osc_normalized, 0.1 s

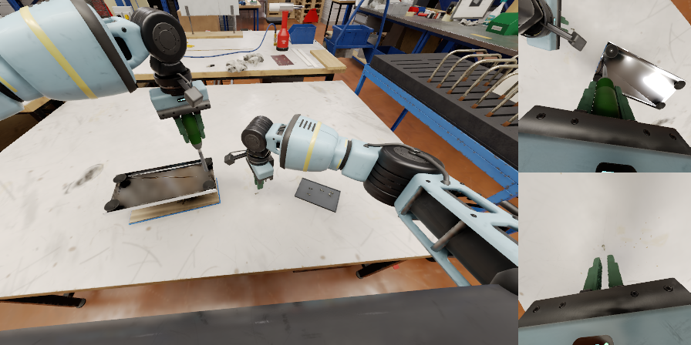R 556 -33 58, -1 0 -100, 94 33 -1, 12. L 577 136 256, 0 0 -100, -38 93 0, 31. Base. Camera 196 -6 536, 65 -5 -76, -8 -100 0

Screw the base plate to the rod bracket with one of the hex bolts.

[0.001, 0.000, -0.013, 0.000, 0.000, 0.000, 0.79, 0.000, 0.000, 0.000, 0.000, 0.000, 0.000, 0.98, 0.000, 0.000, 0.000]
